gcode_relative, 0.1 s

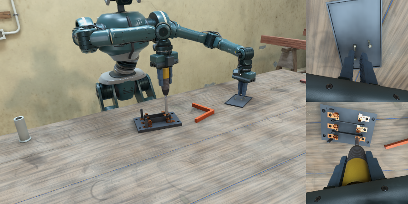R 508 5 203, 0 0 -100, -18 98 0, 35. L 480 473 41, 0 0 -100, -99 -11 0, 13. Base. Camera 1364 -434 529, -84 37 -40, 43 90 -6

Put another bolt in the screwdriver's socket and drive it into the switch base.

T1 G91 G1 X0.0 Y0.0 Z0.0 A0.0 B0.0 C0.0 S20.2
